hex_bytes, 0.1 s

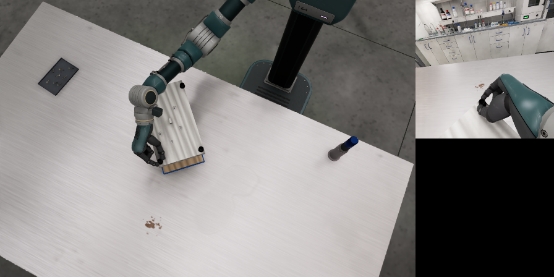R -160 1138 287, 52 71 -47, -67 -1 -74, 6, tips 15 31 124, 16 58 126, 7 45 63, -10 43 56, -22 42 51. Base. Camera 1310, 1 95 31, 100 -1 0

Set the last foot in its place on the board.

800800800800800800F537FB7D98077F9828807800800800800800800800800800800800800
